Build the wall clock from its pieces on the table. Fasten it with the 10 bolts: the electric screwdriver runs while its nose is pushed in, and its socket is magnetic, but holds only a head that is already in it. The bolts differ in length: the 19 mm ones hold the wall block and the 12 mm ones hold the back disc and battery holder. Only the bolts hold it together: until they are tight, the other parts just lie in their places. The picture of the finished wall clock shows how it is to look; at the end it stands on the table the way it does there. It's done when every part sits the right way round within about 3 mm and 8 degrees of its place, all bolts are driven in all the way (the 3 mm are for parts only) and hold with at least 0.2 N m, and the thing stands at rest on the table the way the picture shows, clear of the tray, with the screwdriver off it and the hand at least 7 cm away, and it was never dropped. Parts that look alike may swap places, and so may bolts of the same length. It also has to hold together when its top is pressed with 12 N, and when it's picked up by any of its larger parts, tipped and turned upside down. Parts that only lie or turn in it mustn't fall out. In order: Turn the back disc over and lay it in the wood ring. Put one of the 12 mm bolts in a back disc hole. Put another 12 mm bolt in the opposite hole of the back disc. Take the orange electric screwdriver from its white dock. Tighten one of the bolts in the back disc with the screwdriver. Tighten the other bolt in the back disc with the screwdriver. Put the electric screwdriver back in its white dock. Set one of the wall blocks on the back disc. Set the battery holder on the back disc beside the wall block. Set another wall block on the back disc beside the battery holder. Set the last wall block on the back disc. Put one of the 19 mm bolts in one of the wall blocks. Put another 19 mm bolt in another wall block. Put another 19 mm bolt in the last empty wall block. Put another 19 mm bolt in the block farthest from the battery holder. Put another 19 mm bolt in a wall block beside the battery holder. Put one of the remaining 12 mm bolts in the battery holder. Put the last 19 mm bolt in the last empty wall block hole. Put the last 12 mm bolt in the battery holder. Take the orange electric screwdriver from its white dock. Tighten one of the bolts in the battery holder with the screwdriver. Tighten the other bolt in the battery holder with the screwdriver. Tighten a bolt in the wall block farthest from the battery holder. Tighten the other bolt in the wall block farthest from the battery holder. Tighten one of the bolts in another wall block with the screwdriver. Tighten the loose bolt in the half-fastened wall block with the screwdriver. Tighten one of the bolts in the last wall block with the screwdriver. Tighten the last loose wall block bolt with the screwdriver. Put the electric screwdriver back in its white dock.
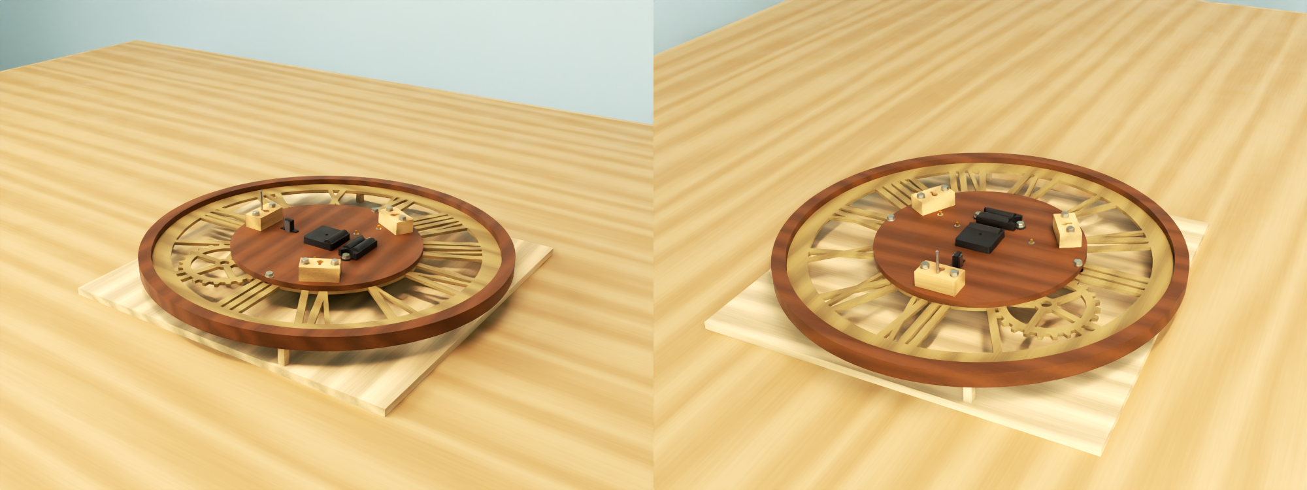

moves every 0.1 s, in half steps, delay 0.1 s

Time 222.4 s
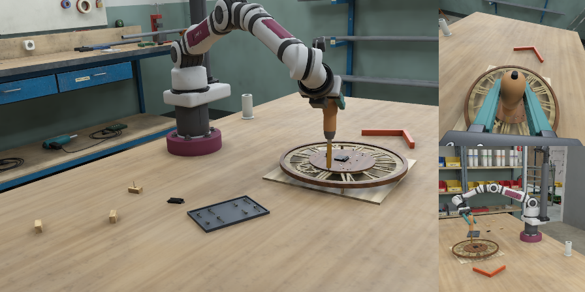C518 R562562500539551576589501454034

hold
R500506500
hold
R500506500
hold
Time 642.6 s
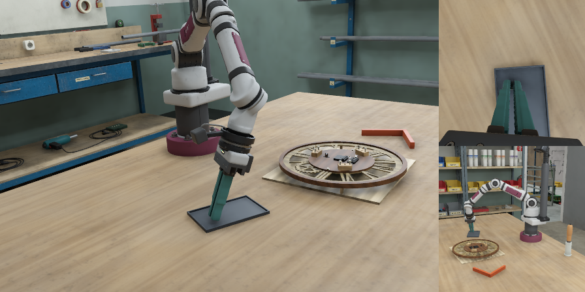C518 R490605450468594489470501595006

R501508498
R500508500
hold
R500500500
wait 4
R500500500500500500514
R500500500500500500505
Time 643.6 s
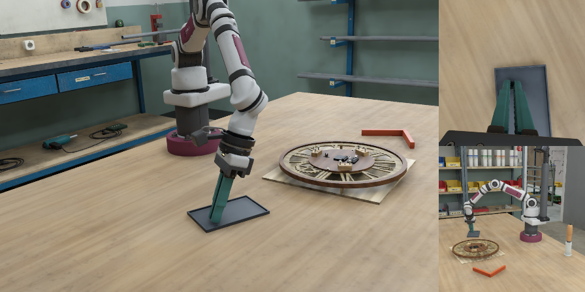C518 R491606450468594489470501595006

hold
hold
hold
hold
hold
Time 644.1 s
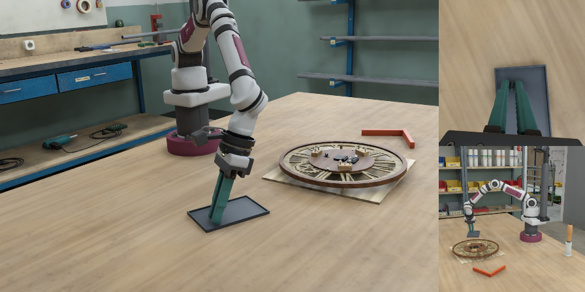C518 R491606450468594489470501595011

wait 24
R500498500
R500488500499500504500
R500476500498500509500
R500474500495500516500
R500480500493500525500
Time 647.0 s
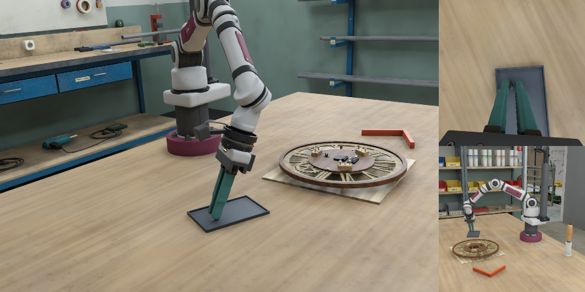C518 R491602450464593488470501595011

R502486501491500531500
R500490500489500532500
R500494500489500532500
R500498500490500535500
R503500500490500535500
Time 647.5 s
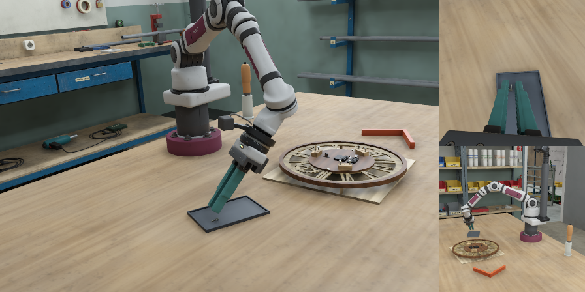C518 R491599450441578480469500595011

R504504501488500534500
R504508501491500531500
R502510501491500527500
R500512500494500521500
R502514501496500512500
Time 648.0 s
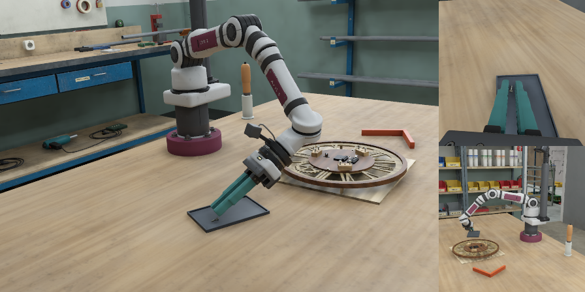C518 R491601450422557475470500595011

R500510500498500506500
hold
hold
hold
hold
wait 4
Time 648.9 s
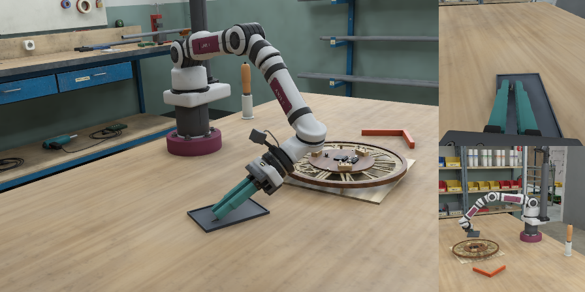C518 R491603450419553474470500595011

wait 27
R502500501
R502500501500504500500
R502500501500508500500
R502504501
R500506500
R500508500
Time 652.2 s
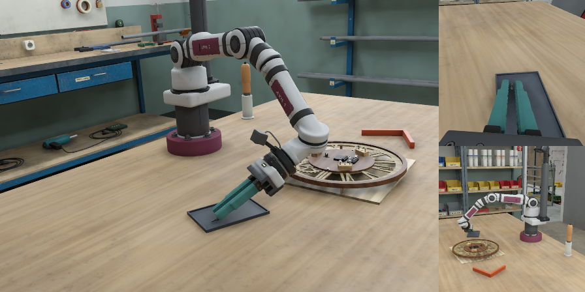C518 R492603450419553477473500596011

R500506500
R500506500
R500506500
hold
hold
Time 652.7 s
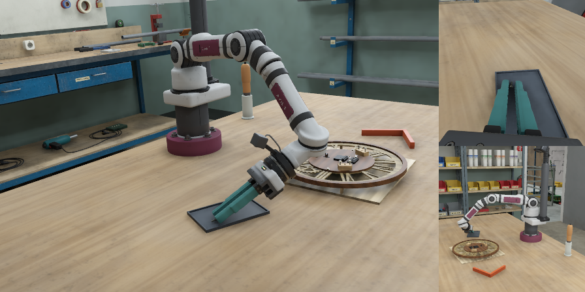C518 R492605450419553477473500596011

R500502500
hold
R500502500500502500489
hold
hold
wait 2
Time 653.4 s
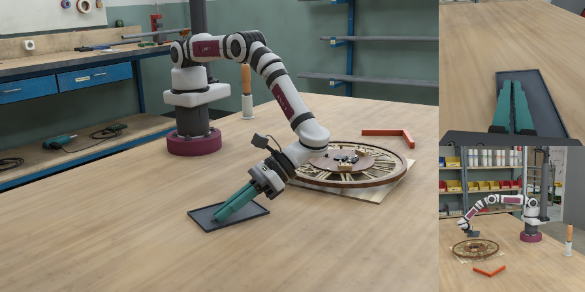C518 R492605450418553477474501596004

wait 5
R500502500501500498514
R500502500501500498507
hold
hold
hold
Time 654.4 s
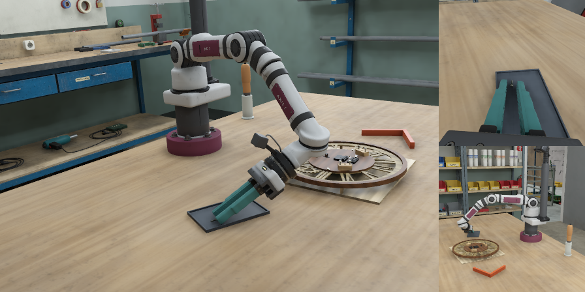C518 R492605450418553478474500596011

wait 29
R499496502
R499482502
R500472500
R500484500
R498498499
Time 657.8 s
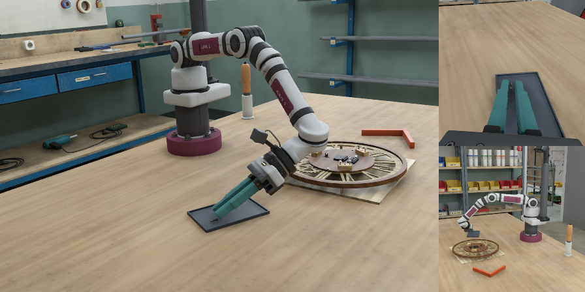C518 R492602450419554478474500596011

R498504499
hold
hold
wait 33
R500502500500502500500
R498504499500506500500
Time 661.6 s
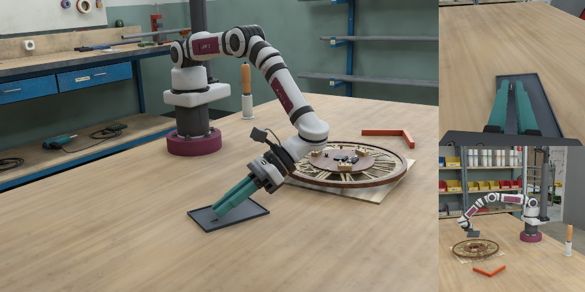C518 R492602450419554478474500596011

R497508497500508500500
R497510500
R500508500
R500508500
R500508500
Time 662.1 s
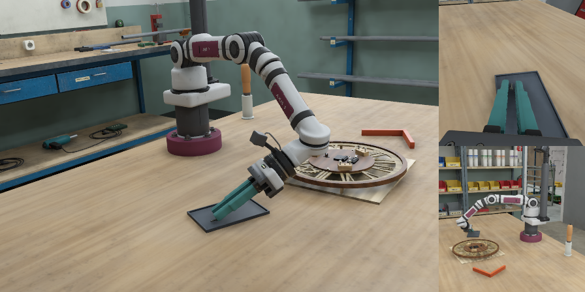C518 R491603450418554481478500597011

R500508500
hold
R500502500
R500502500
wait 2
R500502500500500500488
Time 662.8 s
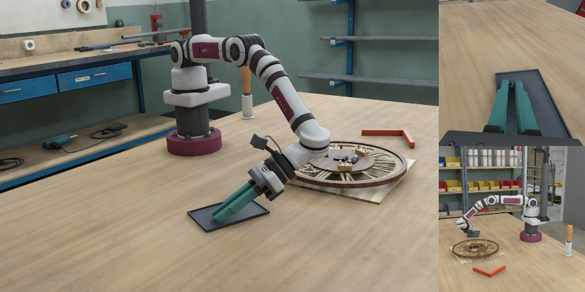C518 R491605450418553481478500597011

hold
hold
hold
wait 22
R499500502501500498500
R505488504503498497500
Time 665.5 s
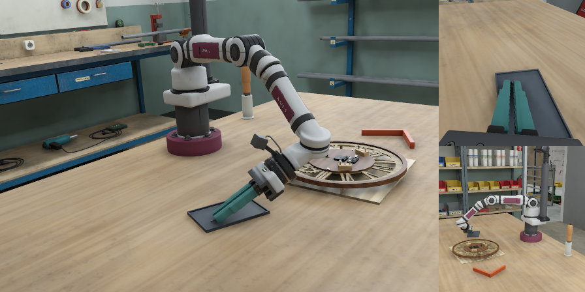C518 R491605450418553481477500597006

R511470506502498494500
R530454517507494488500
R549446529514492480500
R562446537519490474500
R567450541520488472500
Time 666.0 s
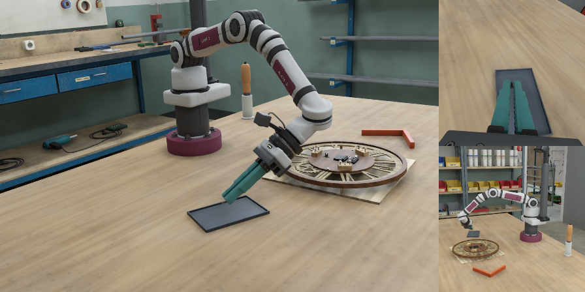C518 R499595454425563480472497596006

R569458542521486471500
R571464542519486469500
R571470542519488469500
R571472542522488469500
R572478545522486469500
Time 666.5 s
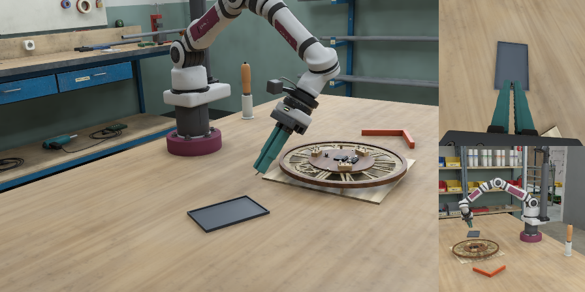C518 R517585465447583484458491590006

R573484546519486469500
R574488545519486469500
R573490543521486468500
R574494542521486468500
R573498543521486468500
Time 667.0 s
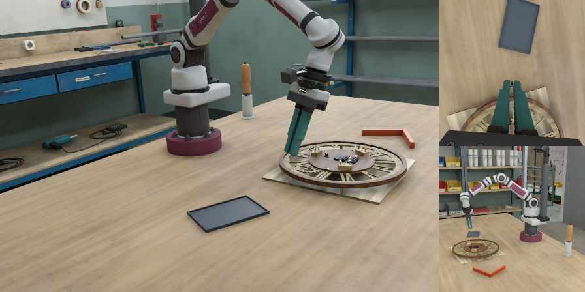C518 R536581476473596495444489582006

R573502543521486468500
R573506543521486468500
R574512542519486469500
R574516545519484469500
R575522547521484468500
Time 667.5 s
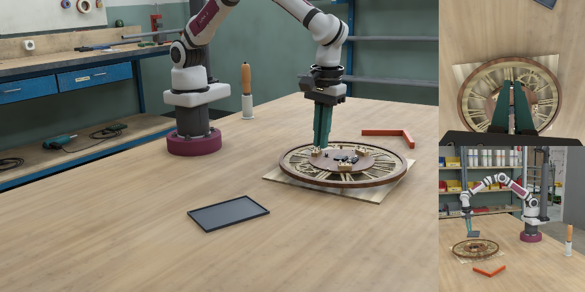C518 R555583488498599510432491573006

R574528549521486468500
R569536545519488469500
R563542540515488471500
R544540528512492479500
R526534516507496488500
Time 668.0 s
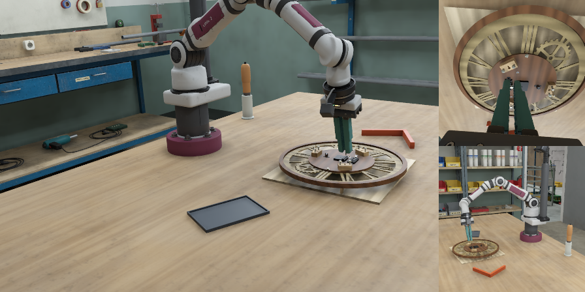C518 R572591499520594527422499563006

R512522504
hold
hold
hold
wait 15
R500504500498498496500
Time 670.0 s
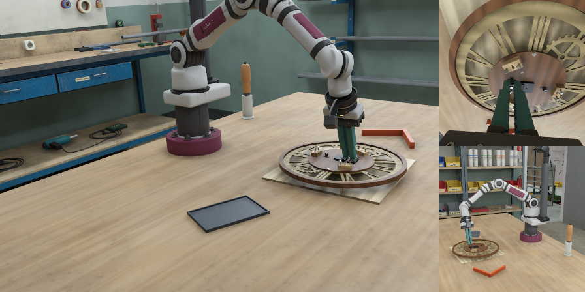C518 R574595500523593529422500562006

R500508497496494492500
R500508497496496492500
hold
hold
hold
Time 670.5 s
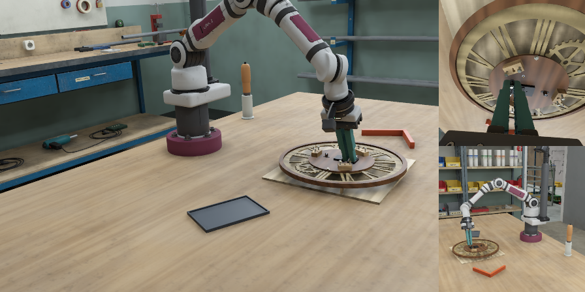C518 R574596500527592527420505560006

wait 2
R500504500
R500508500
R500508500
R500508500
R500508500
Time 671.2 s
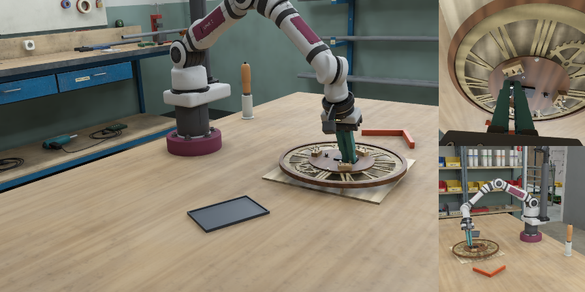C518 R574598500527592527420505560006

R500506500
hold
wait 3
R500500500500500500515
R500500500500500500504
hold
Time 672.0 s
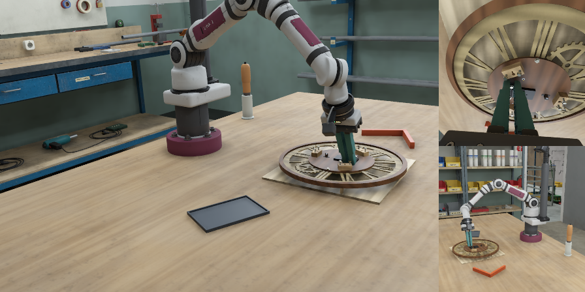C518 R574598500527592527420505560006

hold
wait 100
R500496500
R500482500
R499464504500500503500
R492446522504502508500
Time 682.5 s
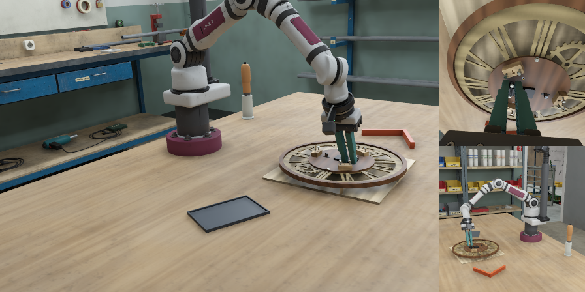C518 R574597500527592527420505560010

R486436543506504515500
R481436562508506522500
R477444576510508526504
R471448584510510529500
R468452587509510530508
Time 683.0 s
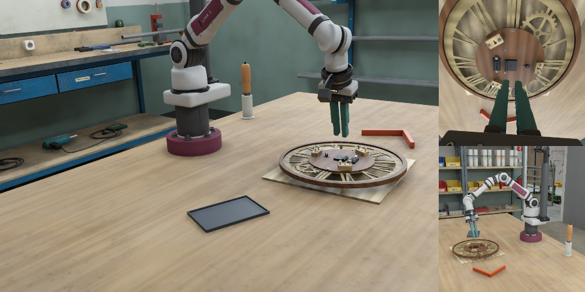C518 R570582512515594530423492564010

R465456588507508529500
R461456587507508529504
R458458587506508531500
R457460589503508531503
R457462589503508531500
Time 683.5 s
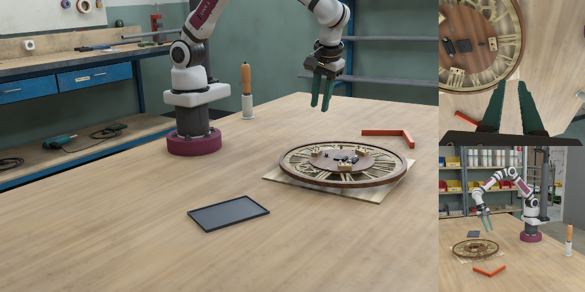C518 R561570534494594534434471569022

R458464587502510530504
R457466589502510530500
R456468590500508528504
R457470591500508528500
R459472593499510530504
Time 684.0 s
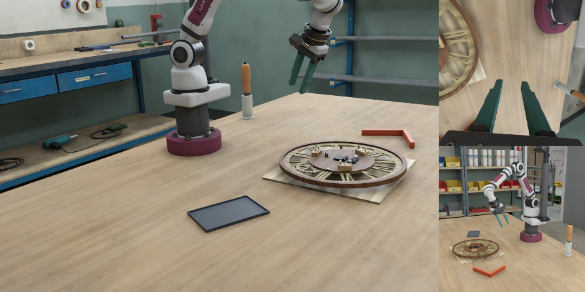C518 R550561557474590535449457574033

R460474591497510529500
R460476591496510527503
R459474593495510529500
R460474594493510531504
R463474594492510529500
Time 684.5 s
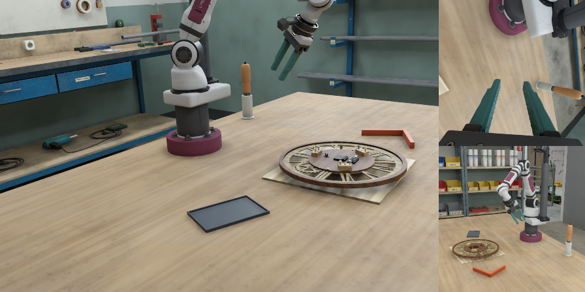C518 R539554581456583533467450581040

R465476595491510527504
R465480595490510528500
R467484595490512528504
R469486593487512528500
R470488594486512527500
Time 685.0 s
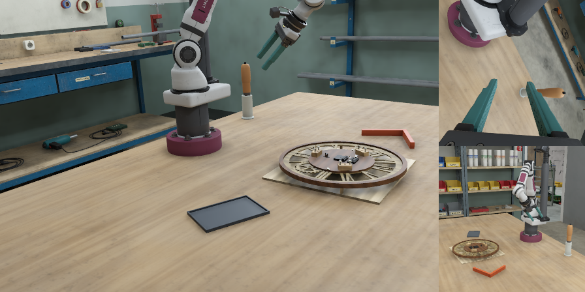C518 R530549605439574529486454588052

R472490595483512527500
R471492597481514526500
R473494597479514526500
R476496594477514525500
R476498591477514525500
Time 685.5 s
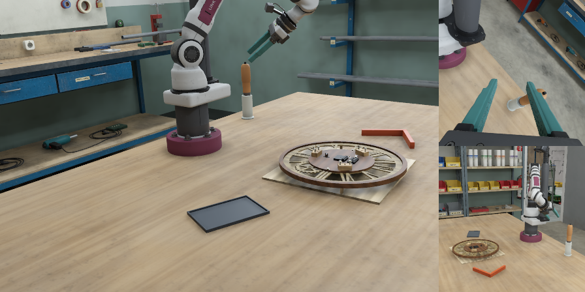C518 R523546629426563524505470595052

R475502588476514524500
R478510578475514521500
R483516566478512518500
R487516548483510512500
R491514531489508507500
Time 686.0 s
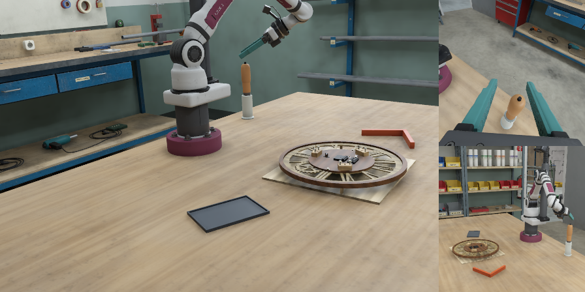C518 R517548650417552518518494598052

R495508516
hold
hold
hold
hold
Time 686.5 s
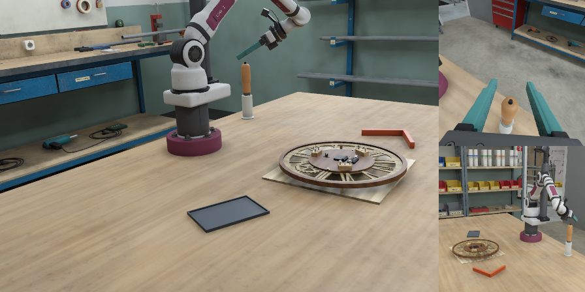C518 R516549654416550518521500598052

hold
R500502500499500502500
R500516500
R499532502
R496548502
R496556502
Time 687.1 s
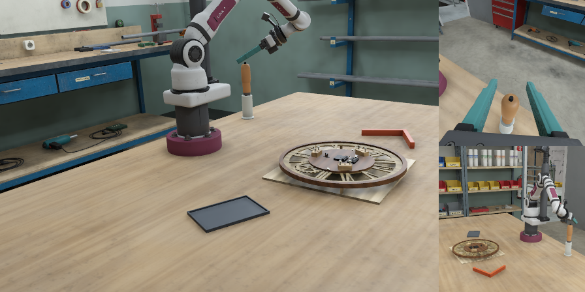C518 R515554655415550518521500598052

R500558500498500499500
R503554500
R500546500
R500536500
R500522500
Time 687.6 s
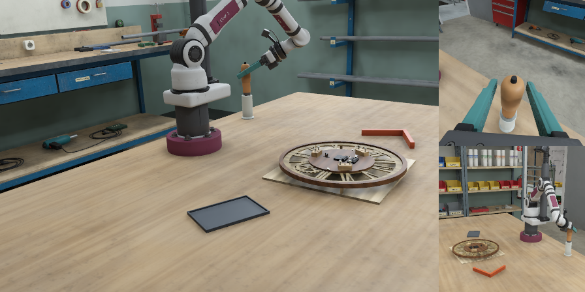C518 R515568655415550518521501598052

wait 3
R500500500500500500460
R500500500500500500460
R500500500500500500460
hold
hold
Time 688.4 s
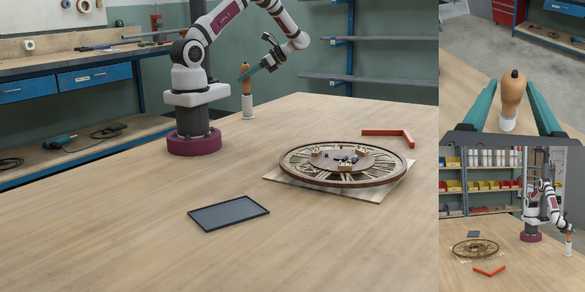C518 R515570655415550518521501598052

R500500500500500500460
R500500500500500500464
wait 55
R500498500
R500484500
R500466500
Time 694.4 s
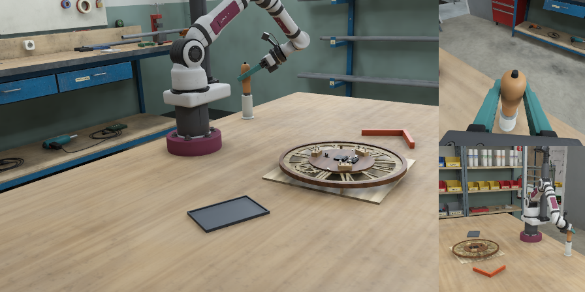C518 R515569655415550518521501598034

R500446500
R501432498
R500428500
R500430500
R501434486500496503500
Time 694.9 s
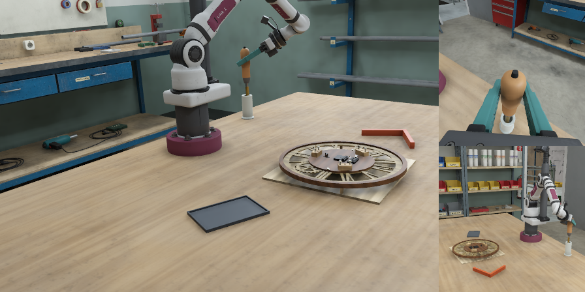C518 R515554654416551518521501598034

R505438465500492503500
R506456438502486501500
R508476411500480500500
R512488396499474502500
R516492394499472502500
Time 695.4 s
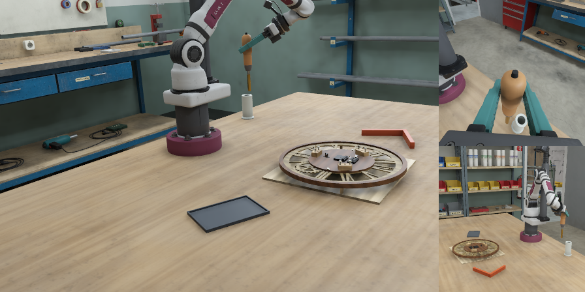C518 R517542640414551510511500599034

R519494394499472502500
R519494390499474502500
R522496390499472502500
R524498388499472502500
R525500389499472502500
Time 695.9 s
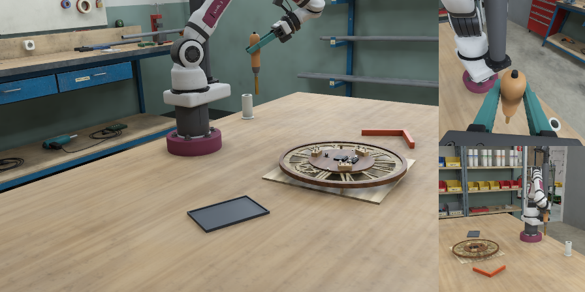C518 R522541612414550490489500599034

R527498393500472500500
R529500395498472499500
R531500394497472500500
R535500392499472502500
R538502392500472500500
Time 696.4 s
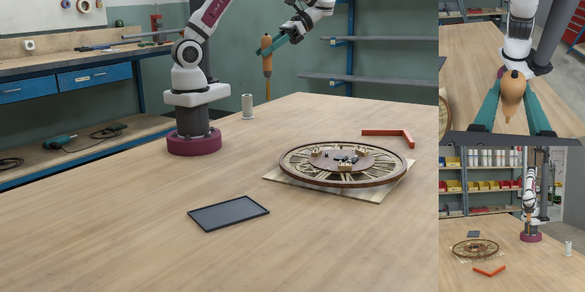C518 R529540584418550471467501594034

R541504392500472500500
R543506396499472502500
R546506398499472502500
R550504399498472499500
R555504400498472499500
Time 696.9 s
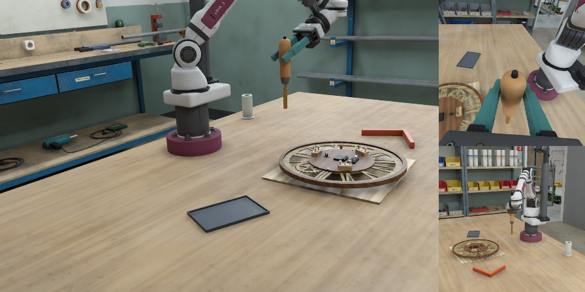C518 R540542557427549454447500584034

R558508403500472500500
R558510406500472500500
R558510408500472500500
R560512410498472499500
R563514409498472499500
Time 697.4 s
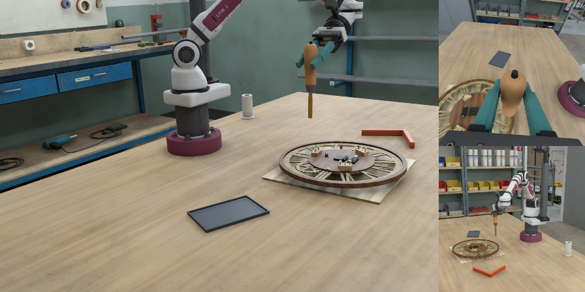C518 R555544533439550439429500571034

R564512408500472500500
R563510407500472500500
R562512411500472500500
R560514420500474500500
R549512436498480499500
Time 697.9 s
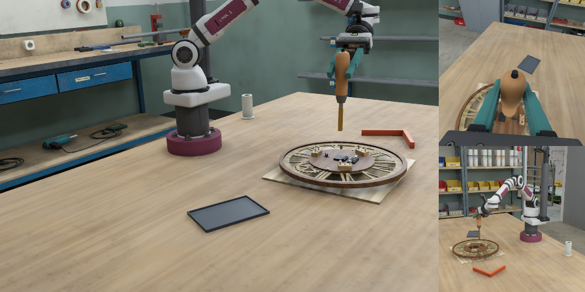C518 R571547510453550427415500553034

R536508455498486499500
R520506475500490500500
hold
hold
hold
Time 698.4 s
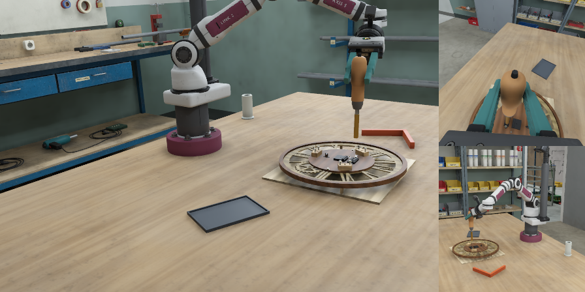C518 R577549502460550423411500546034

hold
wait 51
R502504501
R502512501
R500516500
R501516498
